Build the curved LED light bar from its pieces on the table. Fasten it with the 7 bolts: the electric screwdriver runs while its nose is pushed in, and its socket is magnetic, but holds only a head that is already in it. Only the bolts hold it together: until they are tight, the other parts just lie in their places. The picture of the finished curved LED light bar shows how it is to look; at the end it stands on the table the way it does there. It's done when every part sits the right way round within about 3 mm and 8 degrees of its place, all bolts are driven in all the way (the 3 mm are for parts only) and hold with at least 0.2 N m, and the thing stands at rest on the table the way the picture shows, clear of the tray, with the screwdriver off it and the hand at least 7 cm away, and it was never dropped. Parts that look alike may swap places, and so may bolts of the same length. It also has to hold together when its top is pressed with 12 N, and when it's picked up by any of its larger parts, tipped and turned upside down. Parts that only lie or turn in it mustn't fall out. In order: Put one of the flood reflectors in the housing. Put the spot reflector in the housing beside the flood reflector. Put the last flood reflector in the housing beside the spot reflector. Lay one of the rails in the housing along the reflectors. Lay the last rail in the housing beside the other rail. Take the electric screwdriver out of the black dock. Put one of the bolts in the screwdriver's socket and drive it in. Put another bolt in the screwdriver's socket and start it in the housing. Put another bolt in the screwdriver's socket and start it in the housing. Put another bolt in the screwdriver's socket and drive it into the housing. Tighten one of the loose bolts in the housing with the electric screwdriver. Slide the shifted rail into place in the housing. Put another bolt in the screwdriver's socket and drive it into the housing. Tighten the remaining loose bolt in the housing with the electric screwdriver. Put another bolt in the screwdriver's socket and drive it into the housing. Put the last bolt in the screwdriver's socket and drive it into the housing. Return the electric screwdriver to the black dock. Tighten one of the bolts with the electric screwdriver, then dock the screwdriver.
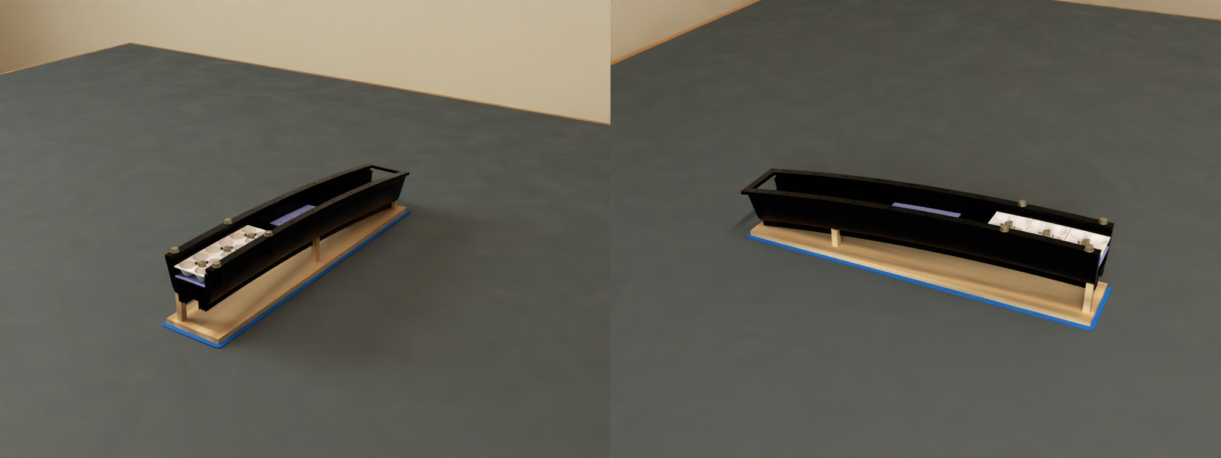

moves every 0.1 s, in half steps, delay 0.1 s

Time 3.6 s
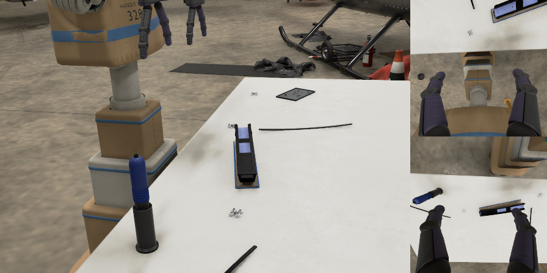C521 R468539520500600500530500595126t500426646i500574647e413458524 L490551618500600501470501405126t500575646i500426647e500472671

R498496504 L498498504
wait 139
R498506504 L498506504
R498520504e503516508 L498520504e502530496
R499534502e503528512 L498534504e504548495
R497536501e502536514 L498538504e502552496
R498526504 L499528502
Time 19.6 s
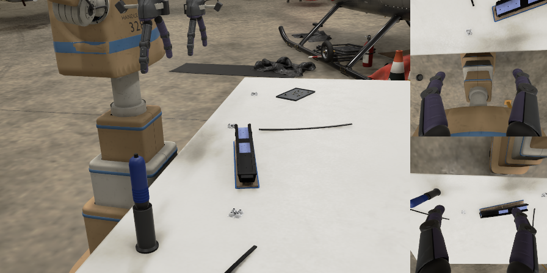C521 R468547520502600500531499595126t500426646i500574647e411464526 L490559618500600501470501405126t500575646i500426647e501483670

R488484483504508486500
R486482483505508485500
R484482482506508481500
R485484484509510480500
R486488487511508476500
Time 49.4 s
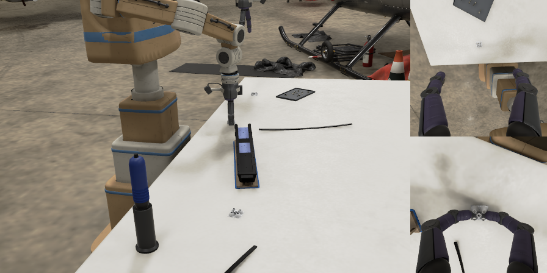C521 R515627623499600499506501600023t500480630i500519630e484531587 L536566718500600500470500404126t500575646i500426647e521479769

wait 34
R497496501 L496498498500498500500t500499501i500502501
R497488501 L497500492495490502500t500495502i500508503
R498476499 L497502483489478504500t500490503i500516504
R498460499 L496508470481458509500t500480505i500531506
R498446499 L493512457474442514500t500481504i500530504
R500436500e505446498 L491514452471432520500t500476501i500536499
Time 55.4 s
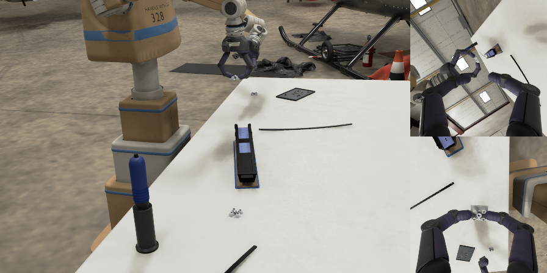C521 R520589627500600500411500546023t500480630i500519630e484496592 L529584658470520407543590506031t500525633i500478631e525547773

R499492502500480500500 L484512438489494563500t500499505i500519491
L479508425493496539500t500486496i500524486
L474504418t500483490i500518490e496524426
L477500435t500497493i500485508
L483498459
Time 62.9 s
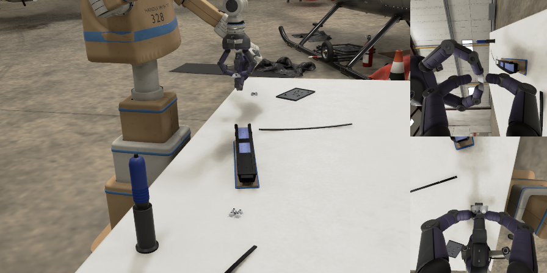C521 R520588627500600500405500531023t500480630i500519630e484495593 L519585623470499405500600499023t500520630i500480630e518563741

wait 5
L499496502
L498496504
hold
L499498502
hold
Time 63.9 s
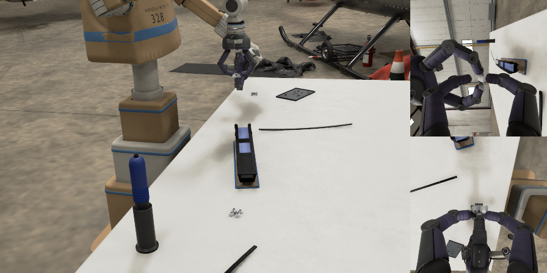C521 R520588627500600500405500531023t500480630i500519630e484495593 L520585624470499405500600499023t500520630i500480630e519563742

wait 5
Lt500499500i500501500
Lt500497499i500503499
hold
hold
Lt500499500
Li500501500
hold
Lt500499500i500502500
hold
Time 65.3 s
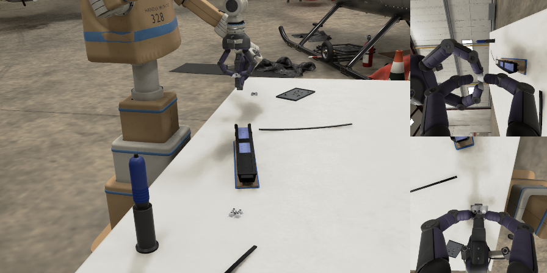C521 R520588627500600500405500531023t500480630i500519630e484495593 L520585623470499405500600499016t500517629i500484629e519563741

Lt500499500
Lt500498500i500501500
Li500501500
Li500501500
Lt500499500i500501500
Lt500499500i500501500
Lt500499500i500501500
Lt500499500i500502500
Lt500499500
Lt500499500
Lt500498500i500501500
Li500501500
Li500501500
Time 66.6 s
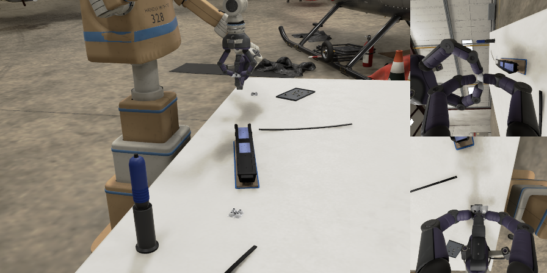C521 R520588627500600500405500531023t500480630i500519630e484495593 L520585624470499405500600499008t500513629i500488629e519563741

Rt500501500 Li500501500
Lt500498500i500501500
Li500501500
Lt500498499i500501500
Li500501500
Li500501500
hold
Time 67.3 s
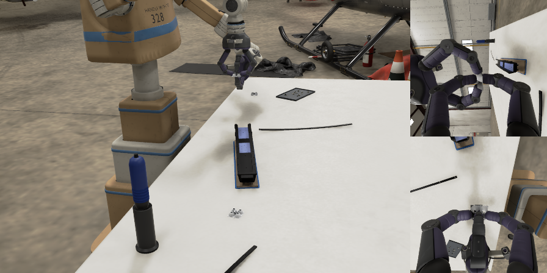C521 R520588627500600500405500531022t500480630i500519630e484494593 L520586624470499405500600499005t500511629i500490629e519563741

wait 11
Rt500499500i500501500
Rt500496500i500504500
Rt500494501i500506501
Ri500506501 Li500501500
Lt500499500
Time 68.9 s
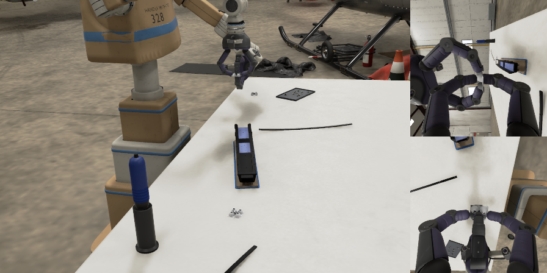C521 R520588627500600500405500531030t500476630i500523630e484495593 L520585623470499405500600499004t500511629i500490629e519563741

Rt500499500
hold
Rt500497500i500503500 Lt500498500i500502500
hold
hold
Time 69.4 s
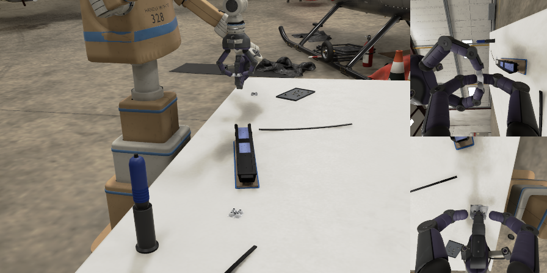C521 R520588627500600500405500531037t500473630i500526631e484495593 L520585623470499405500600499003t500510630i500491630e519563741

Lt500498499i500502499
hold
hold
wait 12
R496496498
R494492489
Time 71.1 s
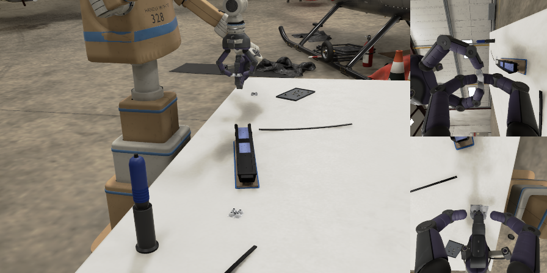C521 R520588627500600500405500531040t500471630i500528631e484495593 L520585623470499405500600499003t500510630i500491630e519563741

R489488475
R482480457
R480470443
R479458440e463470457
R479450444
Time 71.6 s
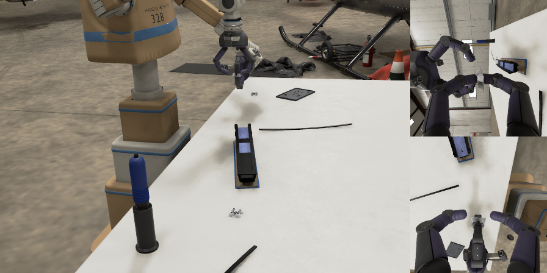C521 R517583617500600500405500531040t500471630i500528631e480492586 L520585623470499405500600499003t500510630i500491630e519563741

R479442449500498500500
R482440452
R484440453
R487450461
R488462473
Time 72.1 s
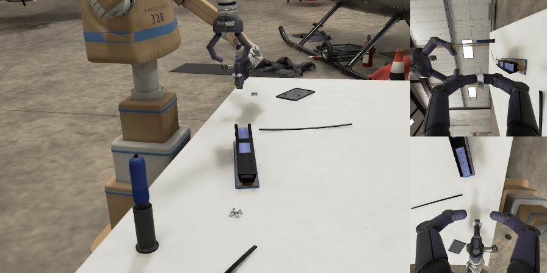C521 R513569604501600501405501530040t500471630i500528631e469483577 L520585623470499405500600499003t500510630i500491630e519563741

R493476486
R495488496
hold
hold
hold
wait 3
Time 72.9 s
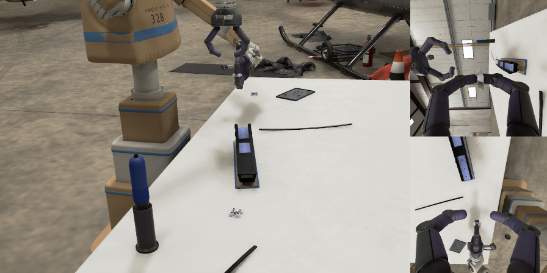C521 R512565601500600500405500530040t500471630i500528631e465481576 L520585623470499405500600499003t500510630i500491630e519563741

R499496502
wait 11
L501496507500500491500
L504498515502502481500
L512498527503504464500
L518496537504506447500
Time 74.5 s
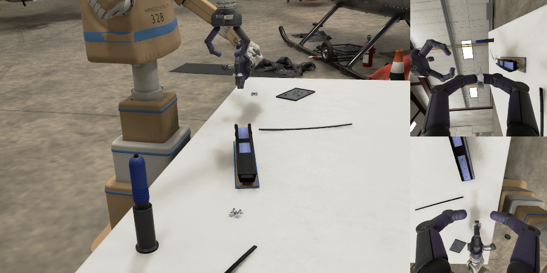C521 R512565601500600500405500530040t500471630i500528631e465481576 L520586624470502405506600500003t500510630i500491630e520562743

L522496543503508435500
L522498543505512432500
L522500543505516430500
L524498544505518430500e532430517
L526498545505522432500
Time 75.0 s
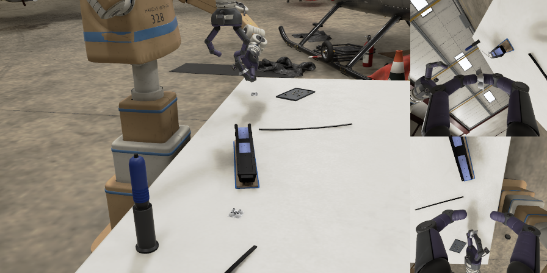C521 R512565601500600500405500530040t500471630i500528631e465481576 L527587636469525408563578500003t500510630i500491630e530545752

L524498544506524434500
L524498544506528434500
L523500546506530434500
L522500543505534436500
L523500541506534439500
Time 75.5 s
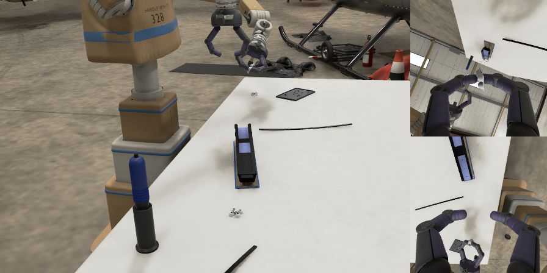C521 R512565601500600500405500530040t500471630i500528631e465481576 L533587646469545416592535485003t500510630i500491630e533532755

L523498541505538441500
L520498542506540443500
L522498543508544444500e501436483
Re503498503 L522500543508546444500
L523500541509548447500
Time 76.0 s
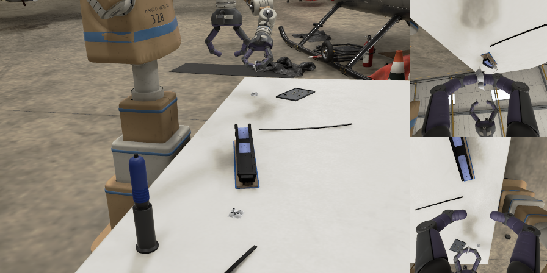C521 R512565601501600500405500530040t500471630i500528631e465481576 L540588657471564428588488454002t500510630i500491630e535516754

L526496540508550449500e496460480
L522506543509552451500
L522500543508554453500i500502500e497480488
L521498540509554456500e498482481
L521502540512556459500e497486477
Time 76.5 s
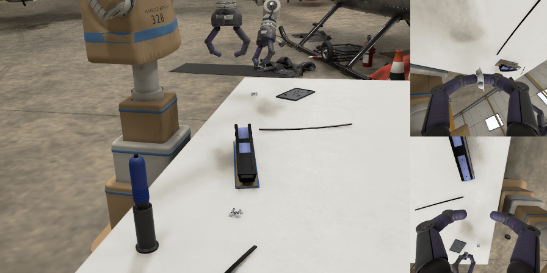C521 R512565601500600500405500530040t500471630i500528631e465480576 L546589668476580445546460421002t500510630i500491630e533505751

L521504540511560461500e495488472
L521502540512562464500i500501500e495490472
L521500540512562468500
L520498542514564469500t500499499i500500499e495490467
L519502540512562473500i500500499e496500470
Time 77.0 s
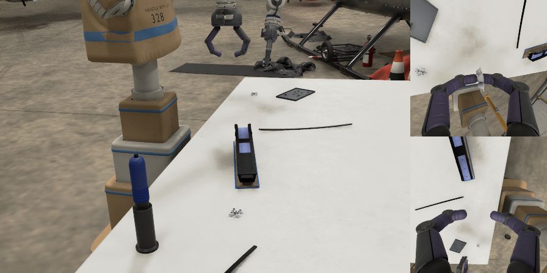C521 R512565601500600500405500530040t500471630i500528631e465480576 L553591679481592465485462409002t500510630i500491630e532501746

L518500537513558477500e496504470
L515500529512546483500t500498499i500502499
L511498520508530488500i500503499e497502477
L504498511505516494500
hold
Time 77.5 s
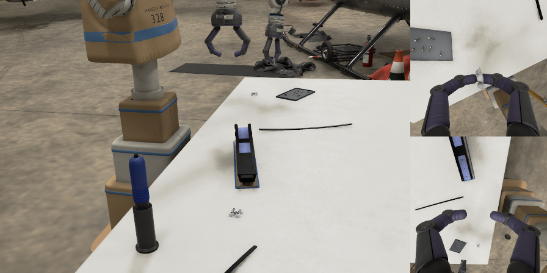C521 R512565601500600500405500530040t500471630i500528631e465480576 L557592687486597481442476422003t500510630i500490630e531500741

hold
hold
hold
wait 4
B500496500
B500489500
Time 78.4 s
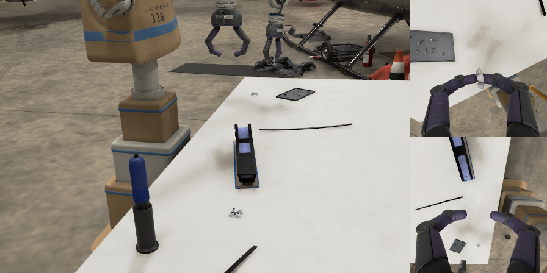C521 R512565601500600500405500530040t500471630i500528631e465480576 L558592688486598483440478423003t500510630i500490630e531500740

B500481500
B500472500
B500464500
B500456501
B500448501
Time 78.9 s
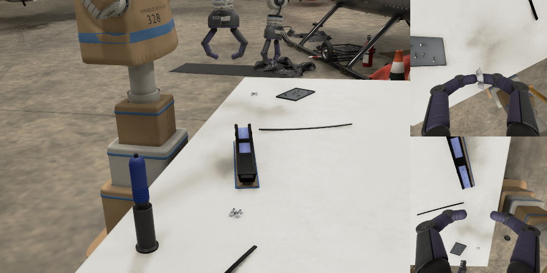C521 R509565590500600500405500530040t500471630i500528631e462480565 L554592677486597482440478423003t500510630i500490630e528500729

B500443500
B500437500
B500434500
B500429500
B500428500
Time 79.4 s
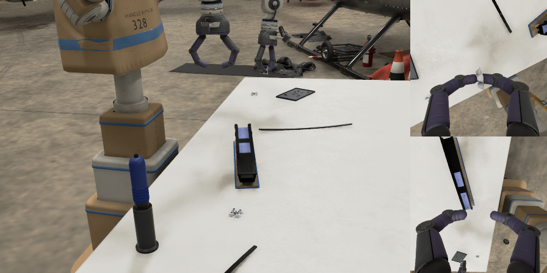C521 R500565562500600500404500530040t500471630i500528631e453480536 L545592648486597482440478423003t500510630i500490630e519500700

B501426500
B501425500
B500427501
B500430501
B500432500
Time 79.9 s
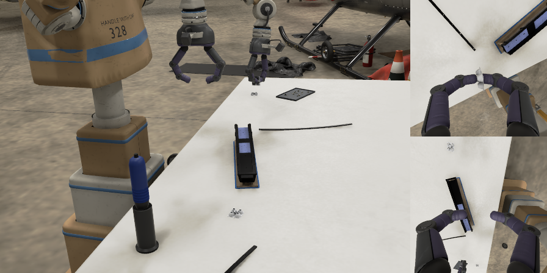C521 R488565521500600501404500529040t500471630i500528631e440480493 L533592608486598483440478423003t500510630i500490630e506500657

B500436500
R497498501 B500442500
B500446500
B500454500
B500461500
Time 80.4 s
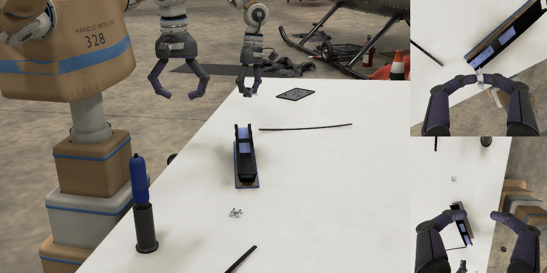C521 R479565494500600501404500529040t500471630i500528631e433480470 L525592581486598483440478423002t500510630i500490630e498500634

B500469500
B500478500
B500487500
hold
hold
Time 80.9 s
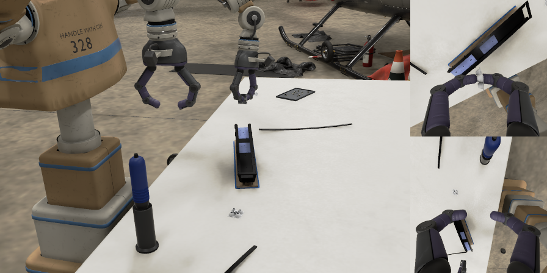C521 R475565480500600500404500529040t500471630i500528631e429480456 L521592567486598483440478423002t500510630i500490630e494500620

hold
hold
hold
hold
hold
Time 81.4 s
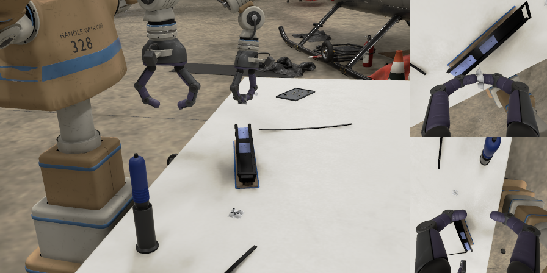C521 R475565480500600500404500529040t500471630i500528631e429480455 L520592567486598483440478423002t500510630i500490630e494500619

hold
hold
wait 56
L498514504501502503500
L499542508506506507500
L500562511507508508500
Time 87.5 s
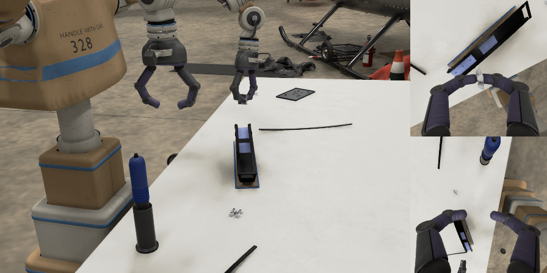C521 R475565480500600500404500529040t500471630i500528631e429480455 L521593567486597483440478423002t500510630i500490630e494501619

L500568509506508507500
L501568507
L499566502
L497548501
L497522501
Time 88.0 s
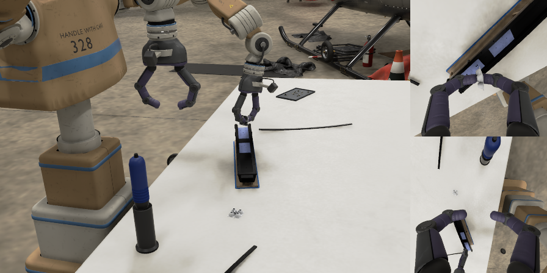C521 R475565480500600500404500529040t500471630i500528631e429480455 L521610569479597488437477426002t500510630i500490630e494515610

hold
hold
L497496503
hold
hold
Li500502499
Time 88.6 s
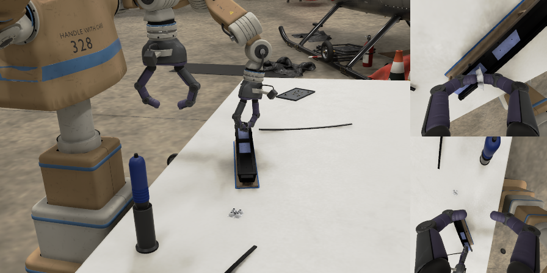C521 R475565480500600500404500529040t500471630i500528631e429480455 L521614569480597488437478426002t500510630i500490630e494517610

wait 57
L497500503
L497502503
L497506503500498500500
L495508502500496500500
L496506500500486500500
L496502500500474500500e503516508
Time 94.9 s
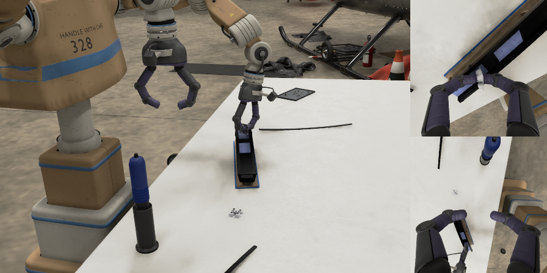C521 R475565480500600500404500529040t500471630i500528631e429480455 L521615569481597487440478423002t500510630i500491630e494518610

L494502499500468500500
L492502499500468500500
L492504499499466502500
L494504499499466502500
L496504500500466500500
